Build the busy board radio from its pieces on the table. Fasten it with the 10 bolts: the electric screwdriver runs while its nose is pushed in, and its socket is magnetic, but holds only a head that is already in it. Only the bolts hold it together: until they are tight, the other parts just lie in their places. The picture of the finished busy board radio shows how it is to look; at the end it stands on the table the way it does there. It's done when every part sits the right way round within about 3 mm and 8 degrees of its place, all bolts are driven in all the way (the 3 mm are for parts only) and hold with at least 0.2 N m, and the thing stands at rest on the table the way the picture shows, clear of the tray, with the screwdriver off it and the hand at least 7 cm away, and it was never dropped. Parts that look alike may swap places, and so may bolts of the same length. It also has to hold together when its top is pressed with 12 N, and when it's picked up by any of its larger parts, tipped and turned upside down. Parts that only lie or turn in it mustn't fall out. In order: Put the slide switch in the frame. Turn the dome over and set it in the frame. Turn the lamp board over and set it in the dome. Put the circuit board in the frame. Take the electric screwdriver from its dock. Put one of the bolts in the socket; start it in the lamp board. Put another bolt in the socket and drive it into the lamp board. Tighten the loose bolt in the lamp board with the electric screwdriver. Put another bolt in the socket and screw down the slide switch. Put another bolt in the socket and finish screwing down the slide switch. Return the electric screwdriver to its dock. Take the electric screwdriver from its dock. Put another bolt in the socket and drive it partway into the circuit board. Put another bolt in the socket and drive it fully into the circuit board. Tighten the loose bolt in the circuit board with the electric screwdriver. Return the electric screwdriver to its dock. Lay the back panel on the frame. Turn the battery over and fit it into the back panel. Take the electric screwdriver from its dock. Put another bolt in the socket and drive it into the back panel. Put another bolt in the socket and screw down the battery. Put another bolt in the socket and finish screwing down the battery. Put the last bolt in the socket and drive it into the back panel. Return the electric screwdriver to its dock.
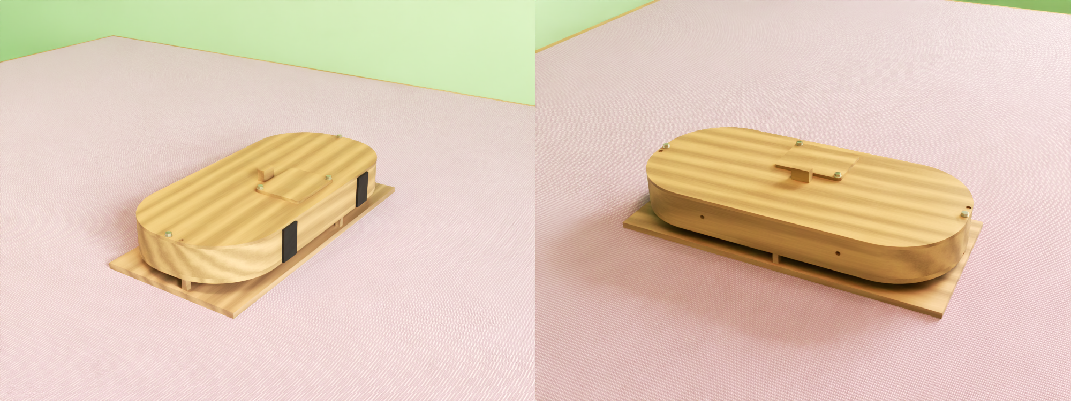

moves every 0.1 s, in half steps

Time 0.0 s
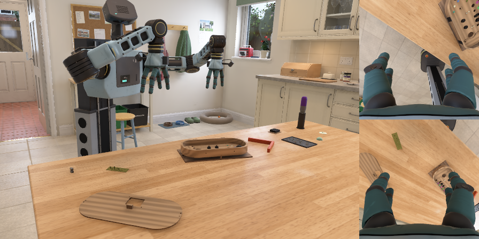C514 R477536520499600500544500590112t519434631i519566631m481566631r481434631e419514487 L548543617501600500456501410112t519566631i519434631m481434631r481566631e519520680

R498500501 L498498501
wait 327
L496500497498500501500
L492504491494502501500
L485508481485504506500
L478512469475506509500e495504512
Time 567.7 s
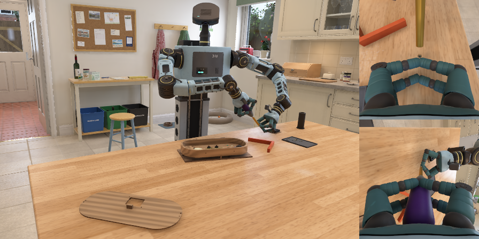C514 R594579614558573535572434520000t519492606i519507605m481510606r481489606e486544593 L619608626438570465450500587000t519505609i519496609m481495611r481506607e657532712

R485484486 Lt500495496i500507495m500509492r500495497
R487486489
R492490493 Li500508494m500510491r500494497
Lt500494496
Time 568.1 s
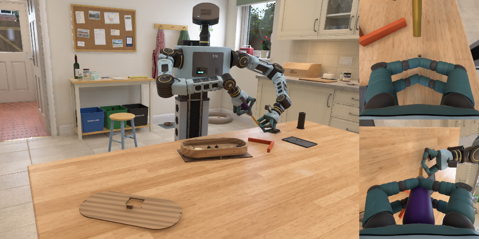C514 R592577612558574535572434520000t519492606i519507605m481510606r481489606e484543593 L619608626438570465450500587000t519505609i519496609m481495611r481505606e657532712

Lt500494495i500509493m500511490r500493496
Lt500493495
Lt500495496i500507494m500509492r500494497
Lt500497498i500504497m500506495r500497500
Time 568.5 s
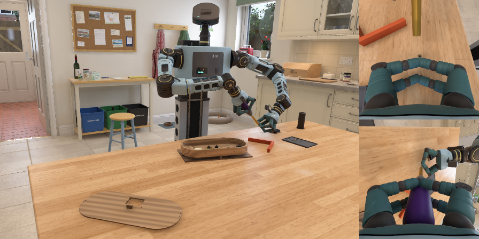C514 R592577612558574535572434520000t519492606i519507605m481510606r481489606e484543593 L619608626438570465450500587000t519505609i519496609m481495611r481506607e657532712

Lt500498498m500505495r500498500
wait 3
R500502504
R505508509 Li500503498
R510514513
R513516515
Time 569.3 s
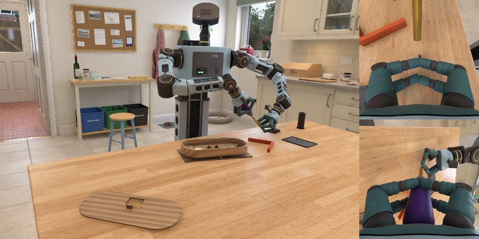C514 R593578613558574535572434520000t519492606i519507605m481510606r481489606e485543593 L619608626438570465450500587000t519505609i519496609m481495611r481506607e657532712

R513516515
R512514514
R507508512
Ri500491492
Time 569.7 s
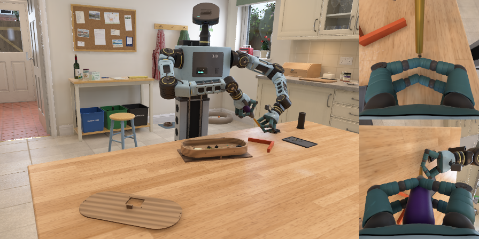C514 R596581615558574535572434520000t519492606i519507605m481510606r481489606e488545594 L619608626438570465450500587000t519505609i519496609m481495611r481506607e657532712

hold
R498498501496496497500
R498498501476472486500
R500500500455448473500
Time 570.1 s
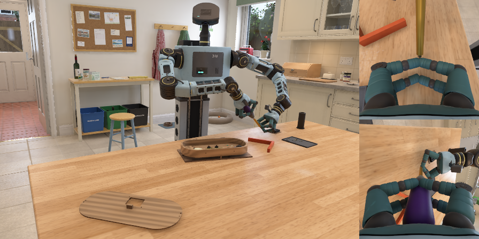C514 R596581615558574535570433525000t519492606i519507605m481510606r481489606e488545594 L619608626438570465450500587000t519505609i519496609m481495611r481506607e657532712

R497498499441432464500
R497498499442434466500
R498498501459454477500
R499498503483482491500
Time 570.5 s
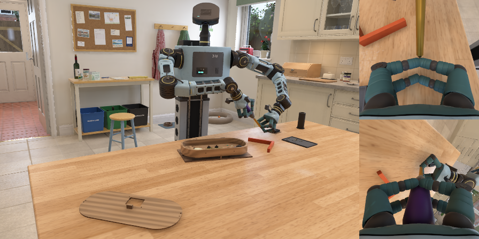C514 R596581614560573533539438567000t519492606i519507605m481510606r481489606e487544593 L619608626438570465450500587000t519505609i519496609m481495611r481506607e657532712

R497498504521526513500e505496497
R497498504554564531500
R497496504576588545500
R497496504585598549500 Lt500497498i500504497m500507494r500497499
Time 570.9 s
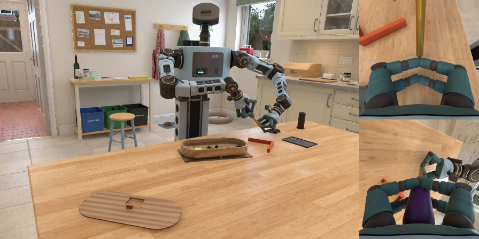C514 R596581615559574533557433547000t519492606i519507605m481510606r481489606e488544594 L619608626438570465450500587000t519505609i519496609m481495611r481506607e657532712

R497496504587600550500 Lt500496498i500505497
R497498504581594546500 Lt500496497i500506496m500508493r500496498
R497498504557566532500 Li500506495
R497498504527528515500 Lt500495496i500507494m500509492r500495497
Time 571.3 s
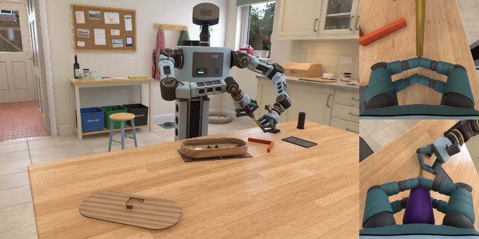C514 R596581616558573537582449474000t519492606i519507605m481510606r481489606e489547595 L619608626438570465450500587000t519505609i519496609m481495611r481506607e657532712

R498498501486484492500e503492496 Lt500496497i500506496m500508493r500496498
R497498499456448474500 Lt500497498i500504497m500506495r500498500
R497498499441432464500
R497498499442432466500
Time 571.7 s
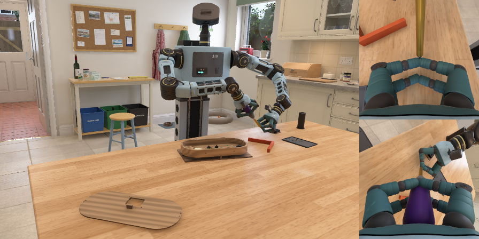C514 R596581616558573536580440493000t519492606i519507605m481510606r481489606e489546594 L619608626438570465450500587000t519505609i519496609m481495611r481506607e657532712

R497498499459454477500
R497496499480476488500
hold
R496496500
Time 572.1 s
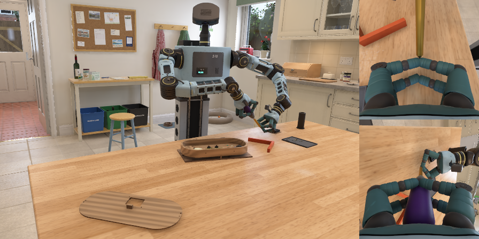C514 R596581615558574535572434520000t519492606i519507605m481510606r481489606e489545594 L619608626438570465450500587000t519505609i519496609m481495611r481506607e657532712

R495496503
hold
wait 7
R496496500
hold
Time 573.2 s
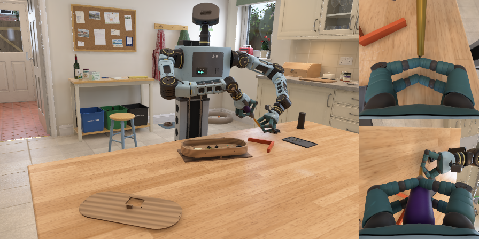C514 R596581615558574535572434520000t519492606i519507605m481510606r481489606e488545594 L619608626438570465450500587000t519505609i519496609m481495611r481506607e657532712

hold
R496496500
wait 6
R496496500
R493494499
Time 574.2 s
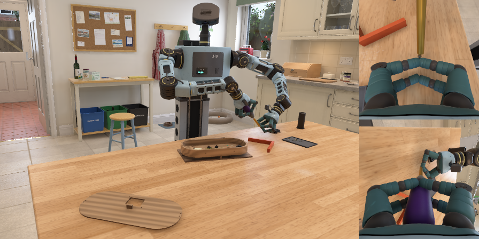C514 R596581615558574535572434520000t519492606i519507605m481510606r481489606e488545594 L619608626438570465450500587000t519505609i519496609m481495611r481506607e657532712

R489490497
R486486492
R482482489
R483478486
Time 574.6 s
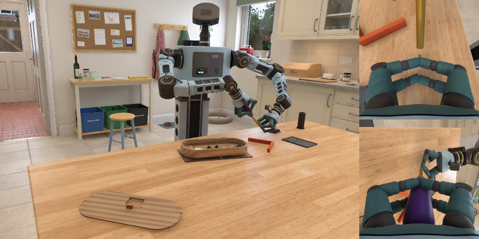C514 R594579614558574535572434520000t519492606i519507605m481510606r481489606e486544593 L619608626438570465450500587000t519505609i519496609m481495611r481506607e657532712

R485480490
R491484491
R493490495
hold
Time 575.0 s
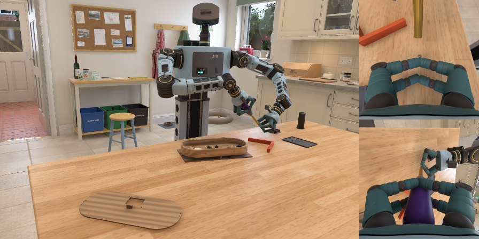C514 R592577612558574535572434520000t519492606i519507605m481510606r481489606e485543593 L619608626438570465450500587000t519505609i519496609m481495611r481506607e657532712

hold
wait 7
R500500504
R504506507
R509512511
